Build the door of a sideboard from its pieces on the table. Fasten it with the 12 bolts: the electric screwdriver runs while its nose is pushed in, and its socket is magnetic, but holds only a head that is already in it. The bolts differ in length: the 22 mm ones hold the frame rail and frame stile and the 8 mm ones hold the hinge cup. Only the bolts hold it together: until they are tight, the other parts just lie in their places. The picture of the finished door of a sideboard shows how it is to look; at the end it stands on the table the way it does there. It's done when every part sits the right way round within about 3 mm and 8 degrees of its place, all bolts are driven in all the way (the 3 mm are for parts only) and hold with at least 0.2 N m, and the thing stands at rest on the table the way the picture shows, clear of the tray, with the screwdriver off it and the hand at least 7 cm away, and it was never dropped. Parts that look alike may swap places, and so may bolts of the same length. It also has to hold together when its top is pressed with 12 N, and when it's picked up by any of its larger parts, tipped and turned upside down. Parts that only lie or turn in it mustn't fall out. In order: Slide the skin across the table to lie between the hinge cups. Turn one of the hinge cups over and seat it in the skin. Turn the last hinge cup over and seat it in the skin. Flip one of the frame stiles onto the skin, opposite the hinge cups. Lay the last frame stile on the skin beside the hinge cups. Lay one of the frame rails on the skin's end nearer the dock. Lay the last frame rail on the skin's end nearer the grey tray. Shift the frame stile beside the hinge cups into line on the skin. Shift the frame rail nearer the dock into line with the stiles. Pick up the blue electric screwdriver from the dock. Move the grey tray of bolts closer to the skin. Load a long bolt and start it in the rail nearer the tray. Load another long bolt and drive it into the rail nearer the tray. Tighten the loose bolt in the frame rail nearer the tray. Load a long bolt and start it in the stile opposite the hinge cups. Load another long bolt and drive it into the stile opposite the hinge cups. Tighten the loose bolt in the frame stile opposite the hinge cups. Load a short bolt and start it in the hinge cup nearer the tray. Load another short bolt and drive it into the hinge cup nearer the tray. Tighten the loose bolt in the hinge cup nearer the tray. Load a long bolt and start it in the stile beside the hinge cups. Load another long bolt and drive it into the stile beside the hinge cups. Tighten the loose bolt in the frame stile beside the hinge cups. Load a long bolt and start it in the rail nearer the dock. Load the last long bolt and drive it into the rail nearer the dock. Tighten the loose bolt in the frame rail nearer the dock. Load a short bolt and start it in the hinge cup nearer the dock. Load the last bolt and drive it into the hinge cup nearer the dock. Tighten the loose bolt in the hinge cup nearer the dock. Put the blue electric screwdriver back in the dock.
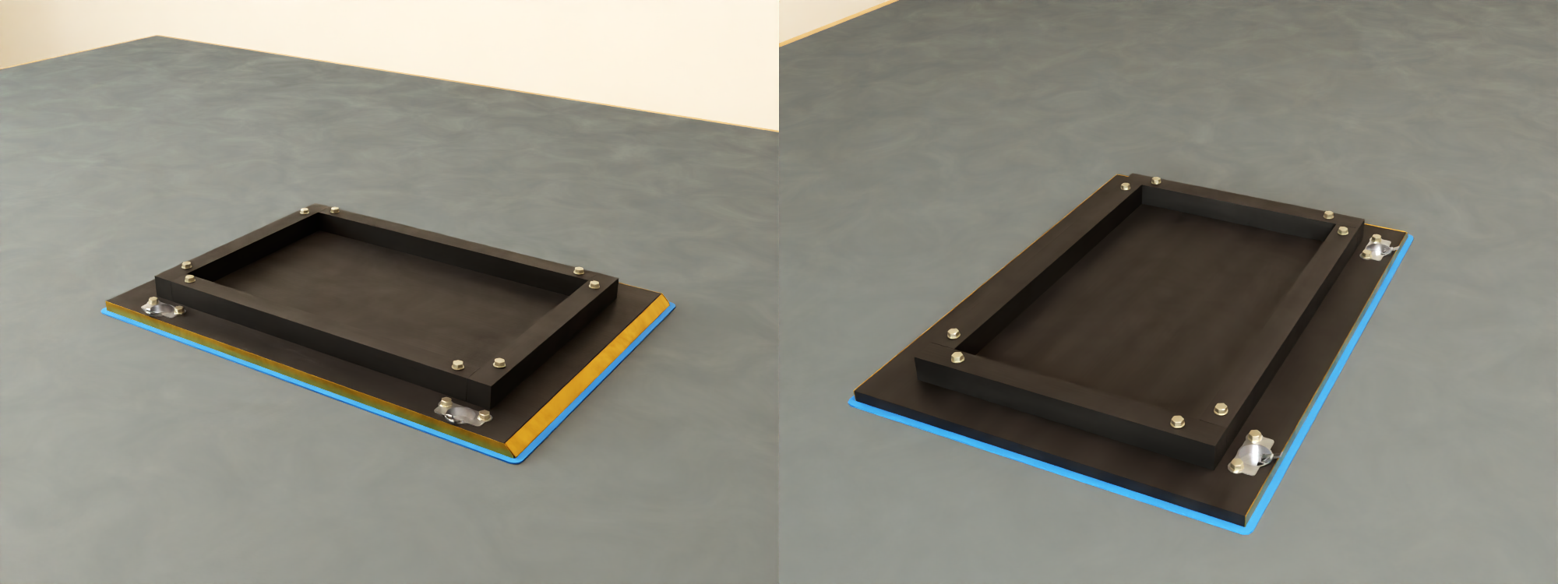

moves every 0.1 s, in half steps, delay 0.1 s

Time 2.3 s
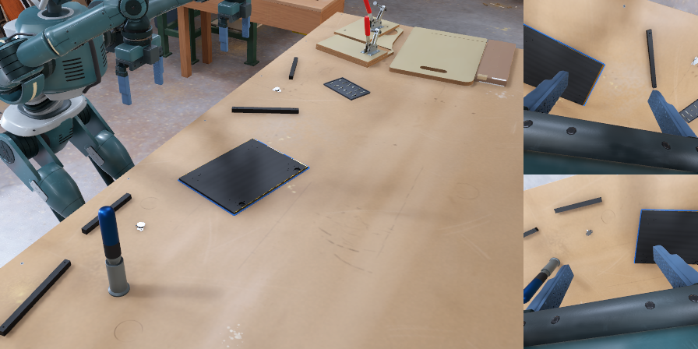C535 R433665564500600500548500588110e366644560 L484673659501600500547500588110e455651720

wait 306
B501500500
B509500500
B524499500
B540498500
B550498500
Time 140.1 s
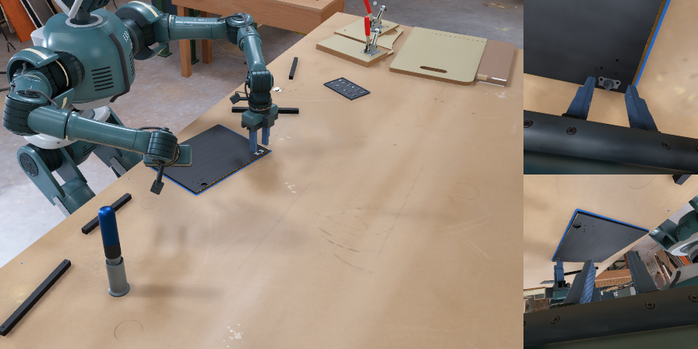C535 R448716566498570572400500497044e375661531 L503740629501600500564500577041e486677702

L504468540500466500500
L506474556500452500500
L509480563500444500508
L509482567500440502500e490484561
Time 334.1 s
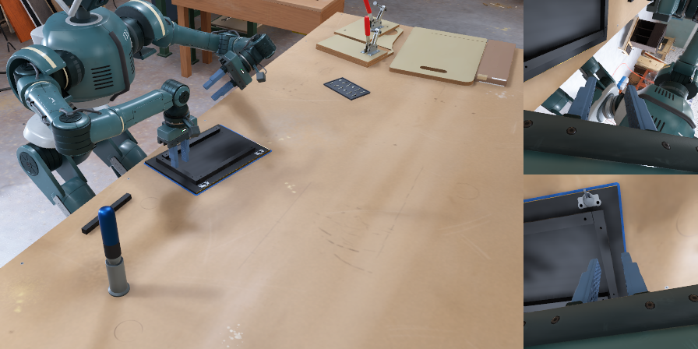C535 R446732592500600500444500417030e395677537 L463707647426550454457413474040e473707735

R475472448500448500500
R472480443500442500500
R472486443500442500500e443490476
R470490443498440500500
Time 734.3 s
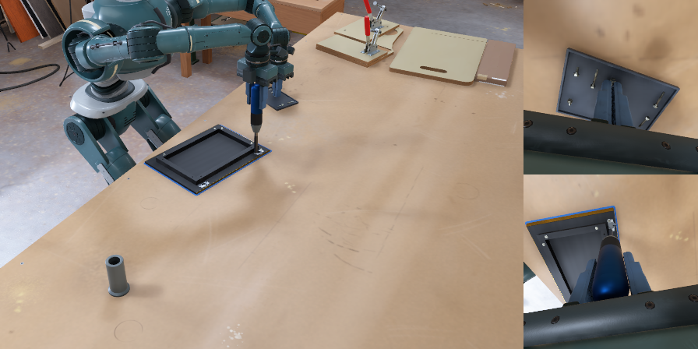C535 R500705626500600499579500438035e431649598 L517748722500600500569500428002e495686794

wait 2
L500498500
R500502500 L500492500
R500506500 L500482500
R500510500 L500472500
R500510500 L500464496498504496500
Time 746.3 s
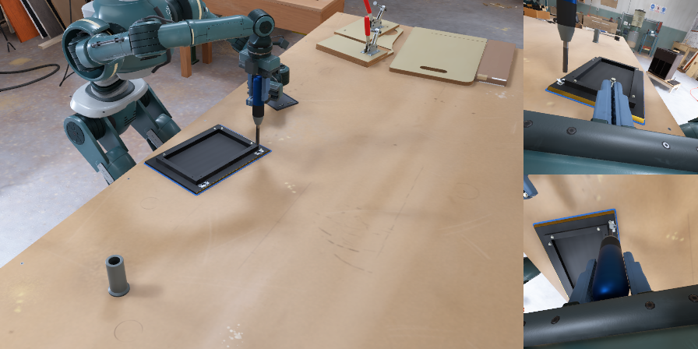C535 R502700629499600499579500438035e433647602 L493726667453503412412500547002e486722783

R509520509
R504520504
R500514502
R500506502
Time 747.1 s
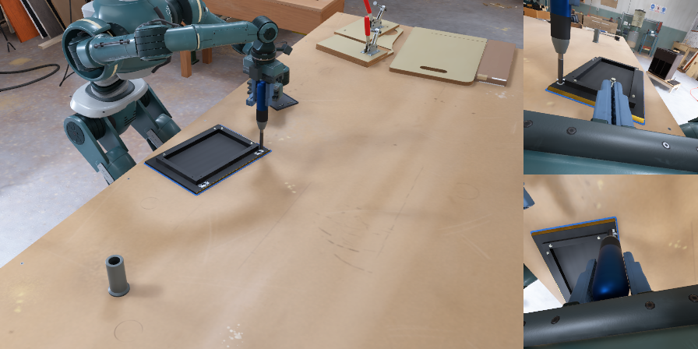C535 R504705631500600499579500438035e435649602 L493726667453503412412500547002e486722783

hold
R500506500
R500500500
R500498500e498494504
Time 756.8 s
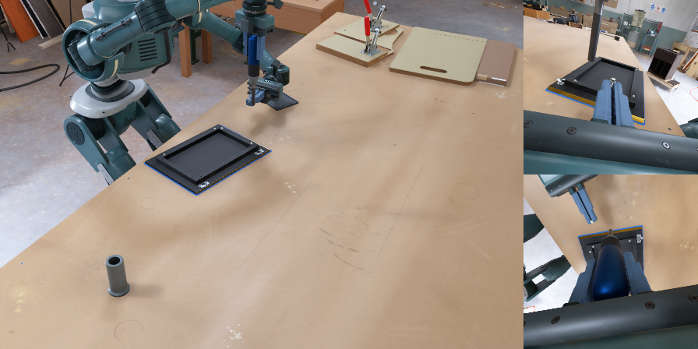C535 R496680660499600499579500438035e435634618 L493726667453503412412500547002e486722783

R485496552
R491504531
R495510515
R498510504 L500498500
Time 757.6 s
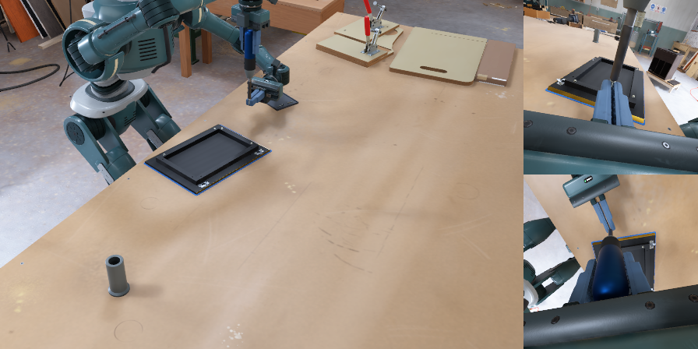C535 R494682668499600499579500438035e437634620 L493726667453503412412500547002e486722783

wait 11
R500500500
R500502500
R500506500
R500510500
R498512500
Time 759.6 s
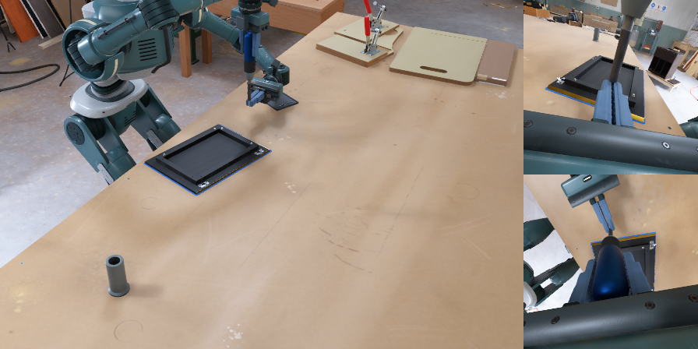C535 R493684668500600499579500438035e437635620 L493726667453503412412500547002e486722783

R500500502
R500498502
R500496502
R498496502
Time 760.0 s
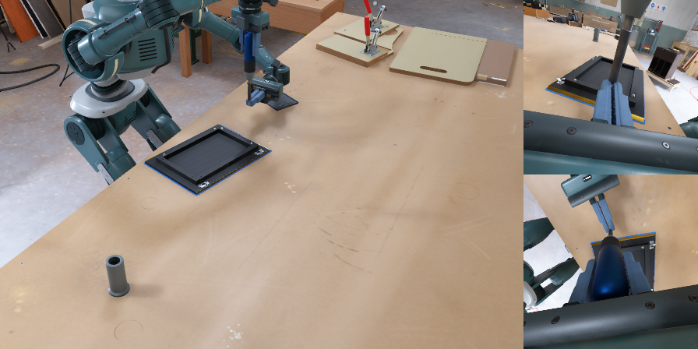C535 R494683668500600499579500438035e437634620 L493726667453503412412500547002e486722783

R498498502
hold
hold
hold
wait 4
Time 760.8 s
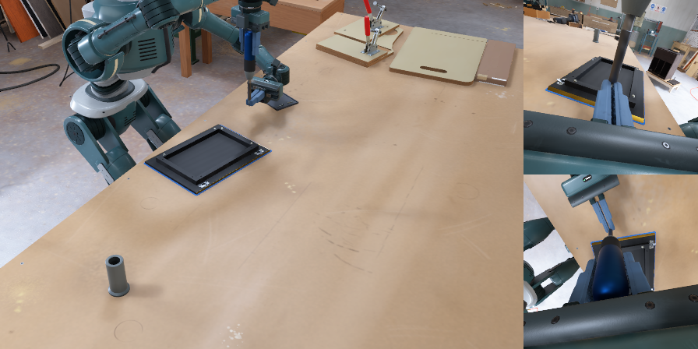C535 R493683668500600499579499438035e437634620 L493726667453503412412500547002e486722783

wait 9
L500500500498500500515
L500500500498500500507
hold
hold
hold
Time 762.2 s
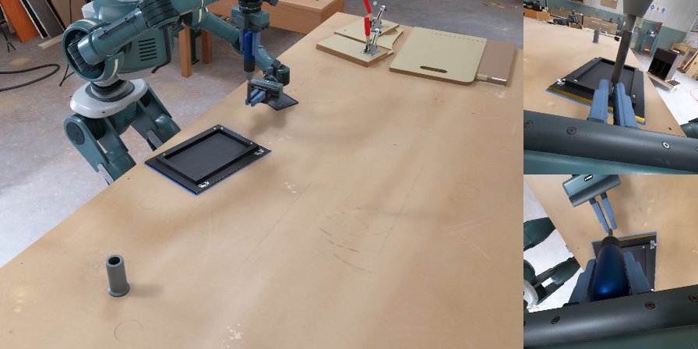C535 R493683668499600499579500438035e437634620 L493726667453502412412501547008e486722783

L500500502
L503498506
R500496500 L508498515502500500500
R500494498 L513500527504502498500
R499492494 L518502542511502491500
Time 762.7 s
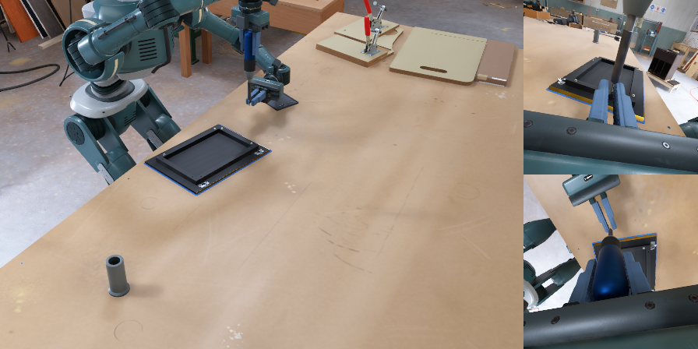C535 R493683668500600500579500438035e437634620 L494726669453503412412500547008e486721785

R499488492 L522504554520504484500
R500486478 L520504562530508477500
R502488458 L521506566537510470500
R503496435 L523510570543512465500
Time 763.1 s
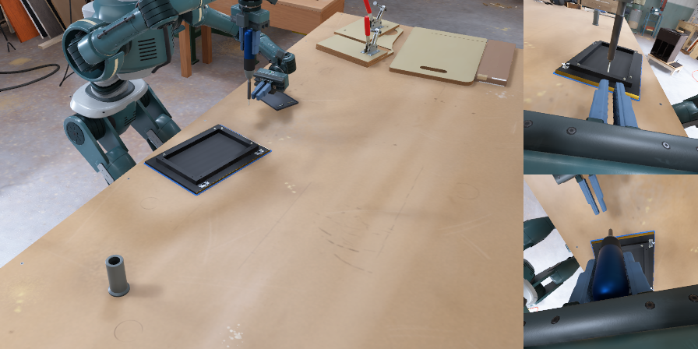C535 R494681665499600499579500438035e435634617 L499726682451525416414504551008e488709793

R502504417e477504454 L523512572546512463500
R503512407 L524514574546512461500
R504516403 L526516576546514461500
R505524407 L528518576546514463500
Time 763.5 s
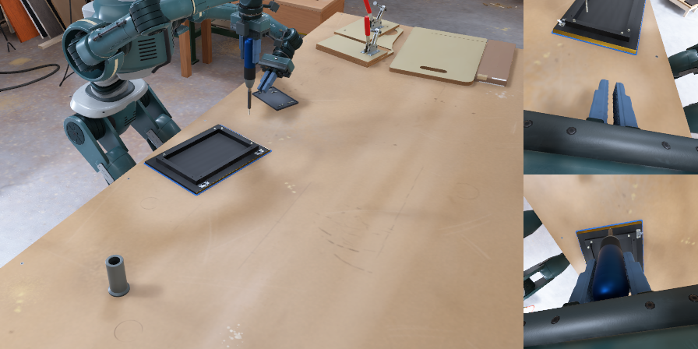C535 R494683647500600499579500438035e430637607 L504729697457563435421509561008e489697797

R503530411 L528520574546512463500
R501532430 L528522576546512461500
R501530450 L528524578548512461500
R501524470 L528528576546512463500
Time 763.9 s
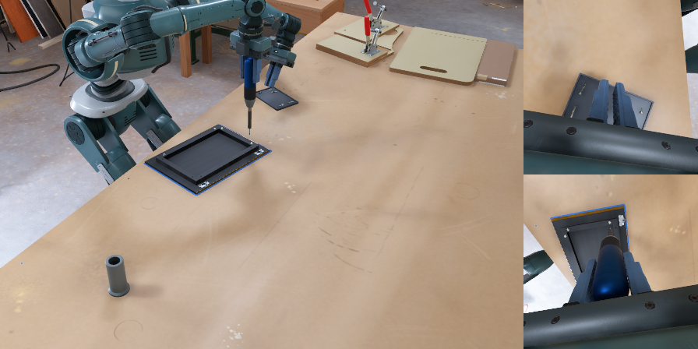C535 R495690629499600499579500438035e427642598 L511733714475591466429507570008e490692799

R501516486 L527528570543512465500
R500506496 L522528558535510472500
L519526544526506479500
L511522527517504486500
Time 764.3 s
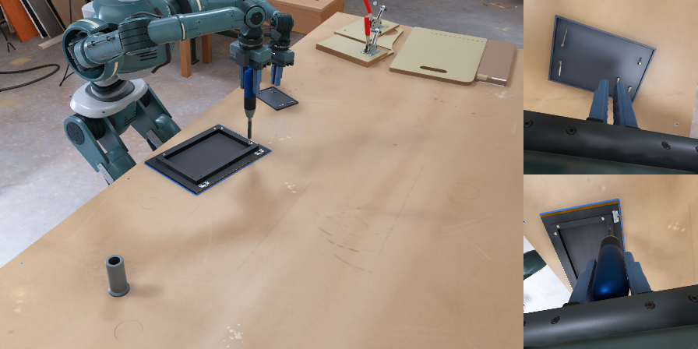C535 R495693626499600499579500438035e426643597 L516739728496600495436502577008e489691800

L503516514
L500510504
hold
hold
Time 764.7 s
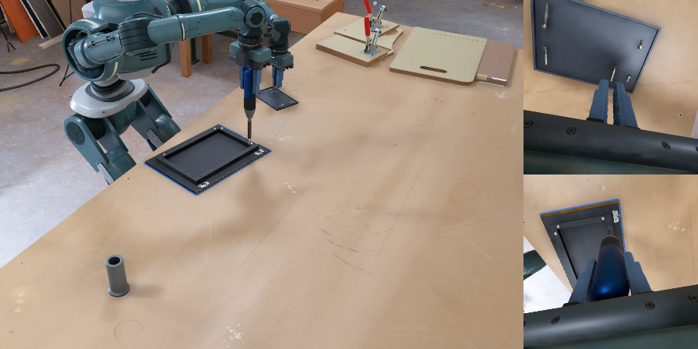C535 R495693626499600499579500438035e426643597 L517742731500600500437500577008e489691800

hold
hold
hold
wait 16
R502500502 L498504498
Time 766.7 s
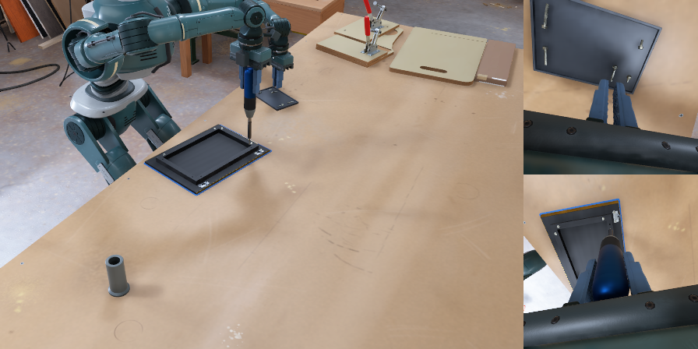C535 R495693626499600499579500438035e426643597 L517742730500600500437500577008e489691800

R505502506 L494508497502502500500
R505504508 L489514493
R505506510 L489518493500502500500
R503508506 L493518495
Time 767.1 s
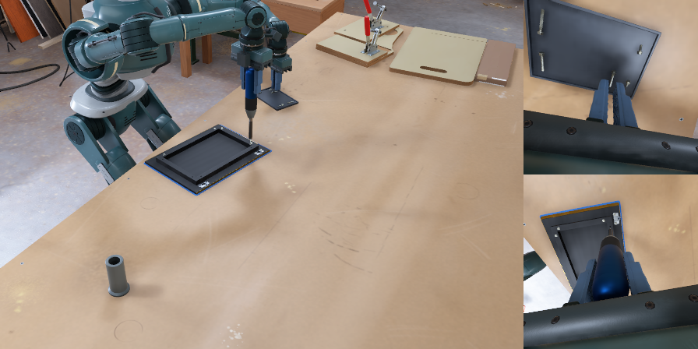C535 R496694628499600499579500438035e428644598 L515745729500600501438500578008e489692799

R500508502 L498514498
R500508500 L500510500
R500508500 L500508500
R500508500
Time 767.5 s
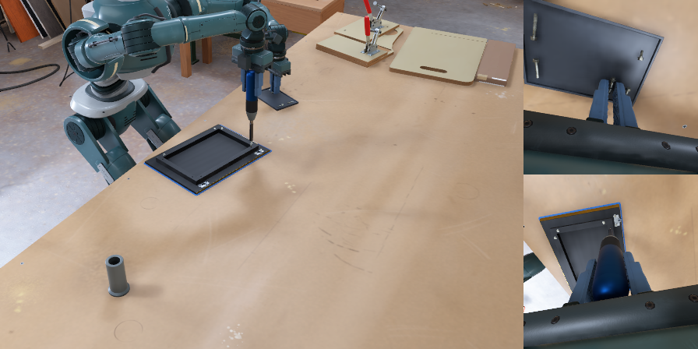C535 R496697628499600499579500438035e428645598 L515748729500600500438500578008e489693799

R500504500
hold
R500498502 L500502500500500500491
hold
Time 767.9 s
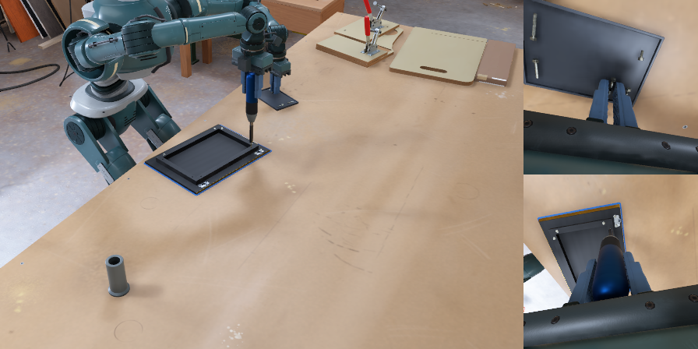C535 R496698628499600499579500438035e428645598 L515748729500600500438500578008e489693799

R500498500
hold
hold
hold
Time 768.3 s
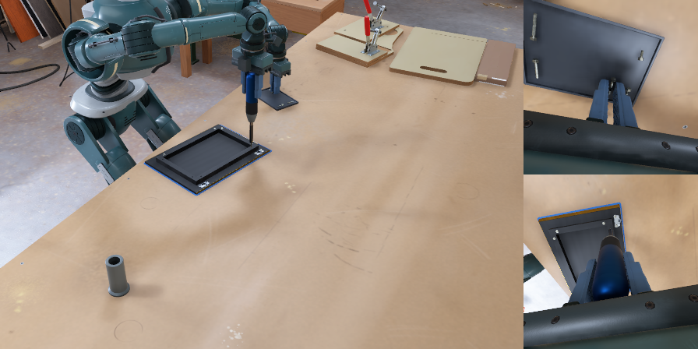C535 R496698628499600499579500438035e428645598 L515748729500600500438500578002e489693799

hold
hold
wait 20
R500500500 L500496500
R500506500 L500490500
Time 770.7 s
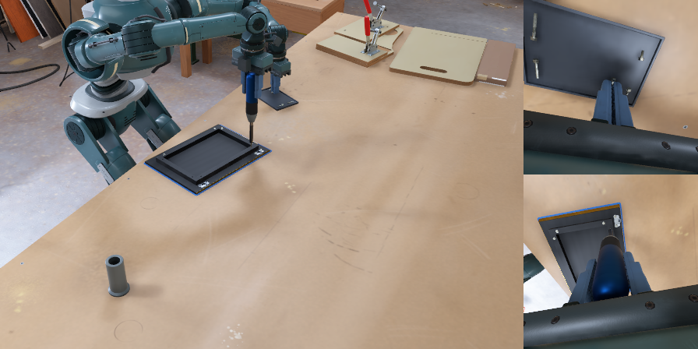C535 R496698628499600499579500438035e428645598 L515748729500600500438500578002e489693799

R500510500e500498502 L500480500
R500512500 L498472498498500500500
R500510500 L495470488494498505500
R500510500 L492470479489498511500
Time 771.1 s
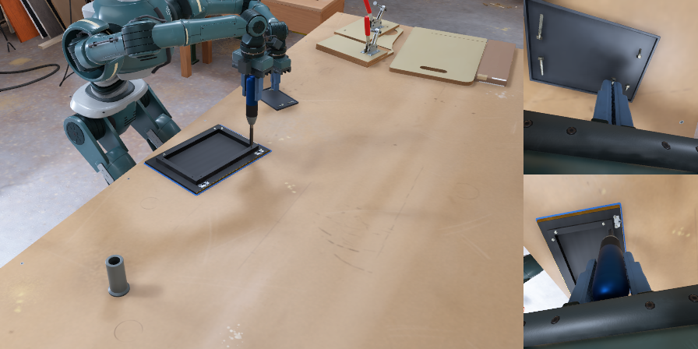C535 R496700628499600499579500438035e428645598 L515743729500600499438501578002e490692799

R500508500 L486474465482496516500e506492495
R500512500 L483474455476494519500
L481474450472492521500
R500510500 L481474450472492523500
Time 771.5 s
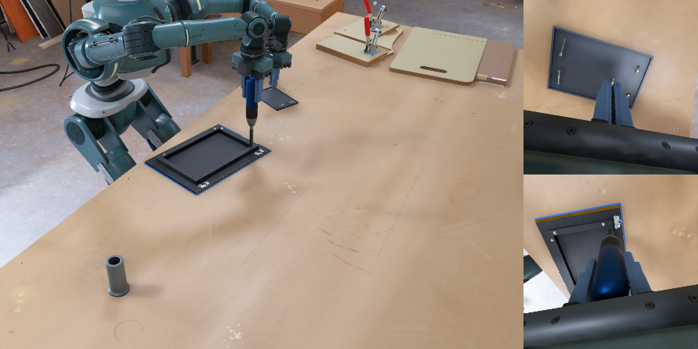C535 R496701628499600499579500438035e428646597 L512737721488598485435504576002e491691798

L481476450472492525500
L481476450472492525500
L483478448472492523500
L483480448472492521500
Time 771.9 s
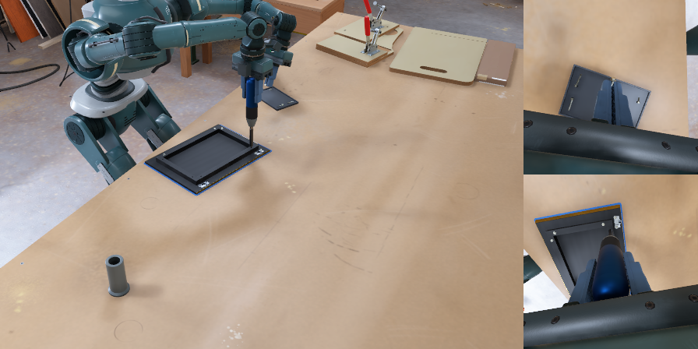C535 R496702628499600499579500438035e428646597 L507732710473589464429507570002e491693796

R500510500 L481484450472492523500
L483486451472492523500
L483488451472494523500
L483488451472494523500
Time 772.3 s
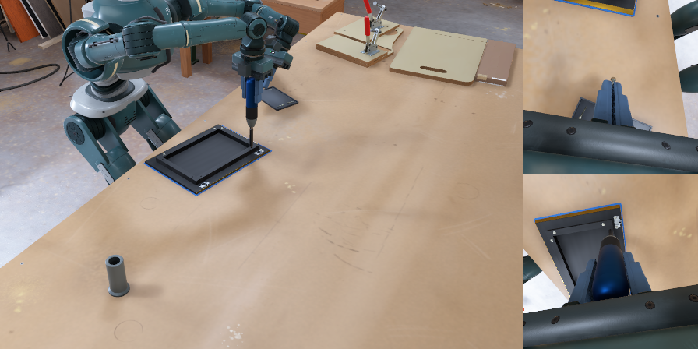C535 R496702628499600499579500438035e428646597 L503728699462574445424508565002e491697795

L485488451472492523500
L485488451472492523500
L485490451472492523500
L485494451472492523500
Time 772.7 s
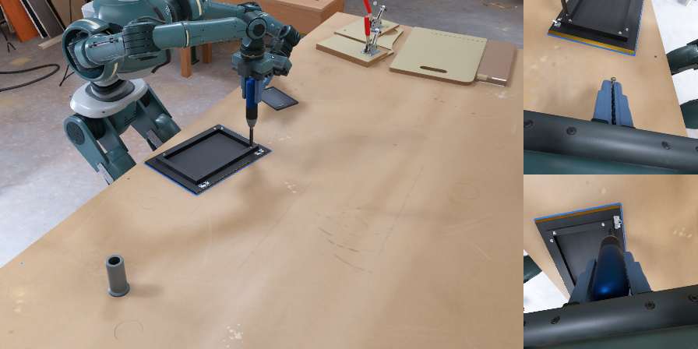C535 R496702628499600499579500438035e428646597 L500726688454554430420508559002e491703792

R500510500 L485500453472492523500
L487502453472492523500e492538485
L487502453472492523500
L487502453472492523500
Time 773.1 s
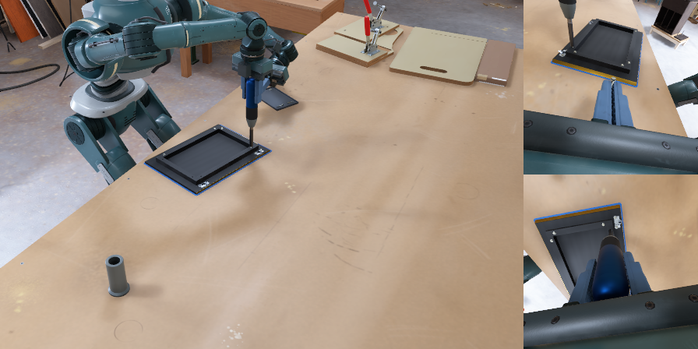C535 R496702628499600499579500438035e428646597 L497726678451530418415505553002e489712789

L485500455474492521500
L488502461478494518500
R500506500 L493500473483496514500
R500504500 L496500482489496509500
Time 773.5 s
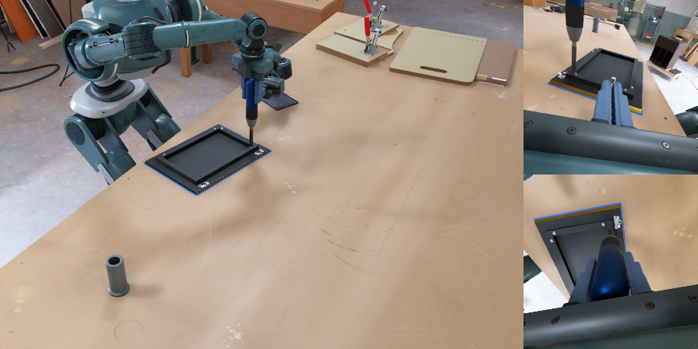C535 R496702628499600499579500438035e428646597 L494726669452507413412501548002e486722783

R500502500 L497502492494498505500
R500500500 L500500498
hold
L500500500
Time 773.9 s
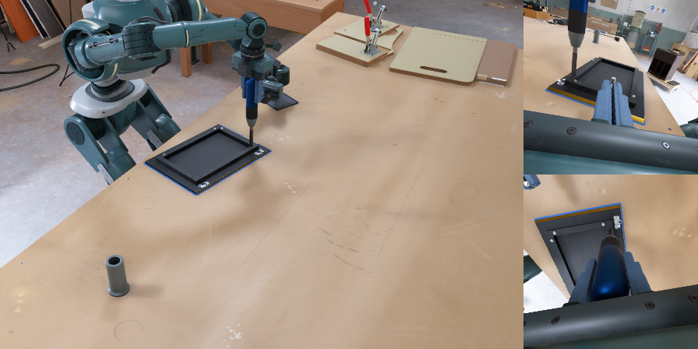C535 R496701628499600499579500438035e428646598 L493726667453502412412500547002e485723782

hold
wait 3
L500500500500500500508
hold
hold
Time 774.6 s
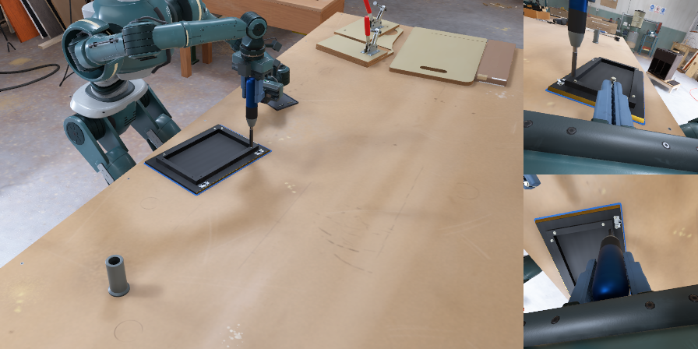C535 R496702628499600499579500438035e428646597 L493726667453502412412500547002e485723782

hold
hold
hold
hold
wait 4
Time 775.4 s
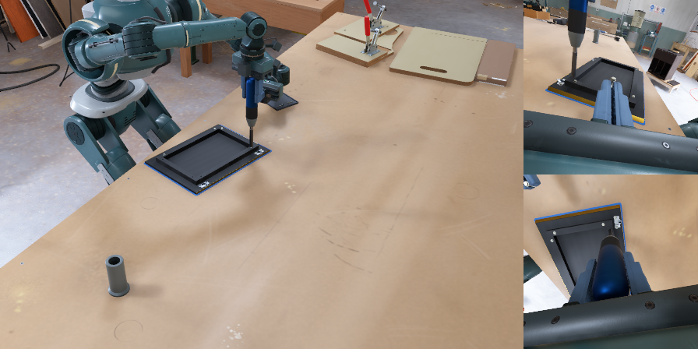C535 R496702628499600499579500438035e428646597 L493726667453502412412500547002e485723782

hold
hold
hold
hold
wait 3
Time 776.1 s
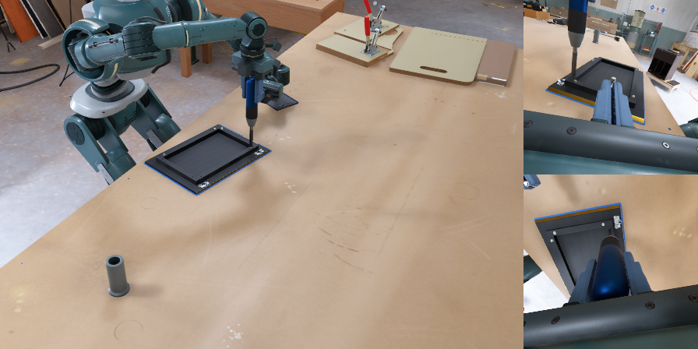C535 R496702628499600499579500438035e428646597 L493726667453502412412500547002e485723782

hold
hold
hold
hold
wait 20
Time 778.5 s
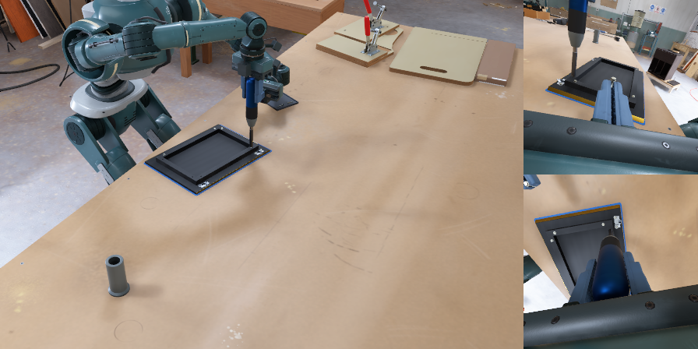C535 R496702628499600499579500438035e428646597 L493726667453502412412500547002e485723782

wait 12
R500500500
R500496502
R500484502
R499470506
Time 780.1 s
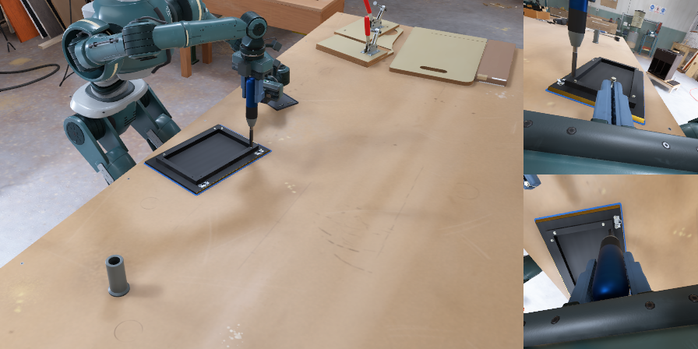C535 R496701628499600499579500438035e428646598 L493726667453502412412500547002e485723782

R498452518
R499446532
R499444550
R495444569
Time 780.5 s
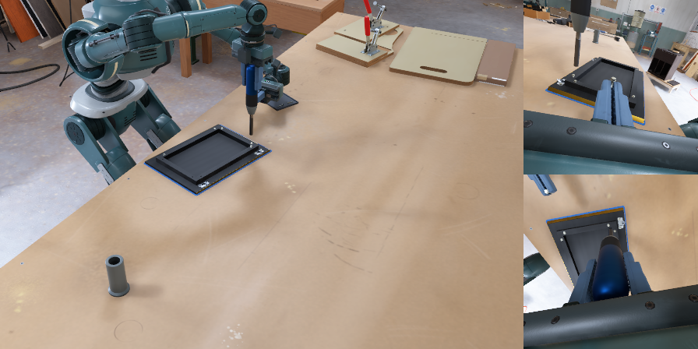C535 R496691635499600499579500438035e429641602 L493726667453502412412500547002e485723782

R494446583
R493452591
R493462593e518472556
R493470589
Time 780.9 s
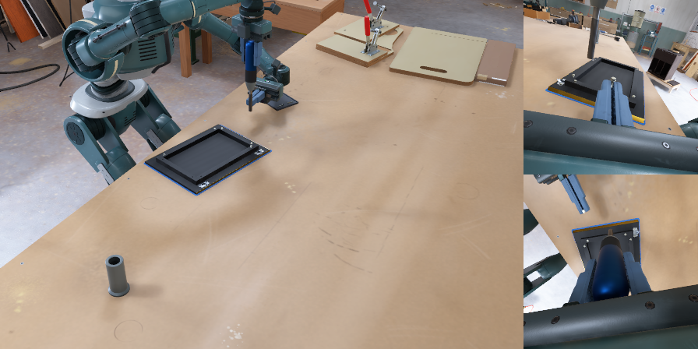C535 R495681654499600499579500438035e433635613 L493726667453502412412500547002e485723782

R494484577
R496496559
R500506536
R500510518
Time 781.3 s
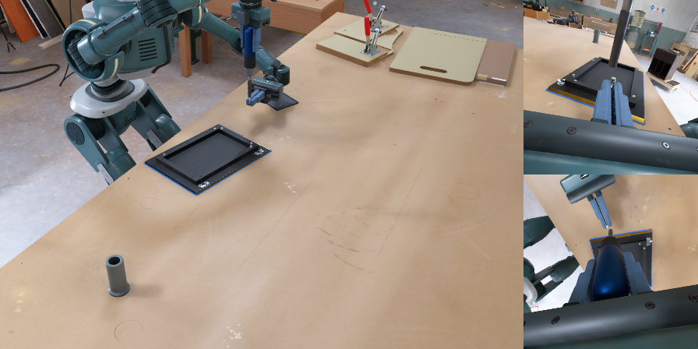C535 R494679667499600499579500438035e436633621 L493726667453502412412500547002e485723782

R499512508
R500510502
hold
R500500500
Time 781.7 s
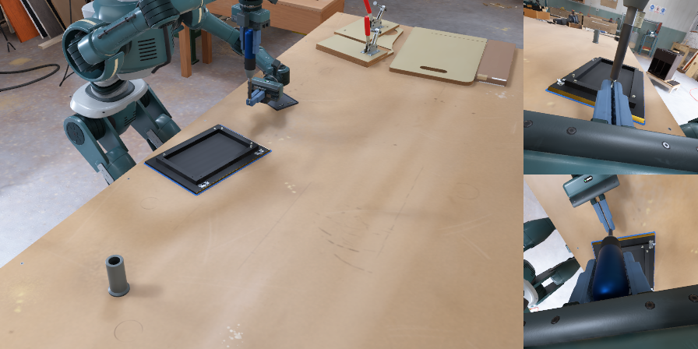C535 R494682668499600499579500438035e437634621 L493726667453502412412500547002e485723782

L500498500
hold
hold
hold
hold
R500500500
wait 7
R498502500
R500504500
R500508500
R500512500
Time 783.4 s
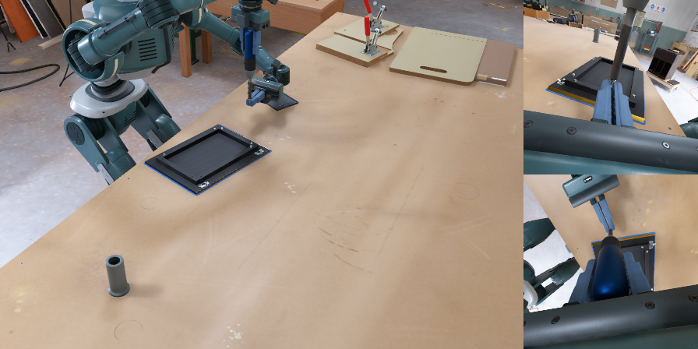C535 R494682668499600499579500438035e437634621 L493726667453503412412500547002e485723782

R500512500
R500512500
R498510500 L498496500498500500508
L500494500498500500508
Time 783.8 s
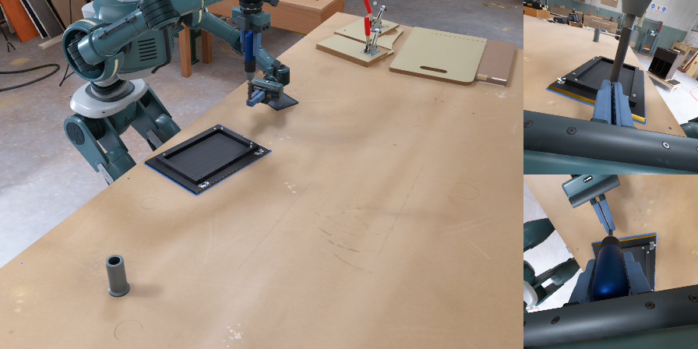C535 R494684668499600499579500438035e437635620 L493726667453503412412500547002e485723783

R500504500
R500500500
R500496500
R498496502
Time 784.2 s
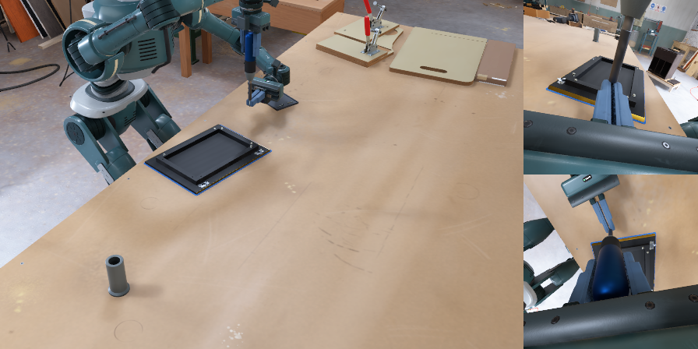C535 R494684668499600499579500438035e437635620 L493726667453503412412500547002e485723782

hold
R500500502
hold
hold
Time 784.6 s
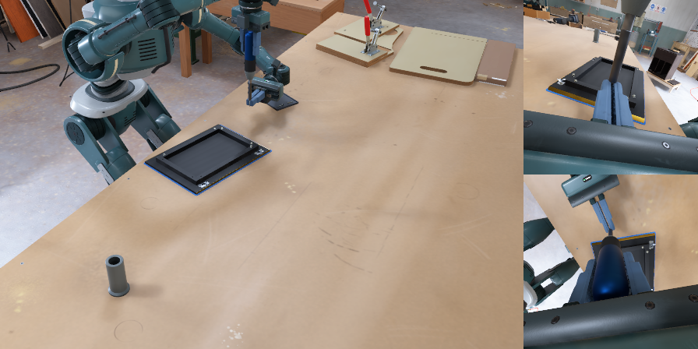C535 R494683668499600499579500438035e437635621 L493726667453503412412500547002e485723782

hold
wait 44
L498500500500500500514
L498500500500500500507
hold
